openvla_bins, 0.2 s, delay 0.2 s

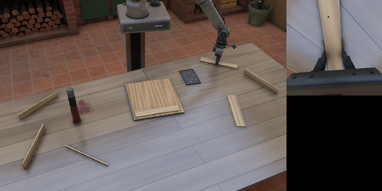R 507 -232 1887, 0 75 66, -37 62 -69, 42. Base. Camera 1097, 0 -75 -66

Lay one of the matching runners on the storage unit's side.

113 123 109 128 144 142 76 128 128 128
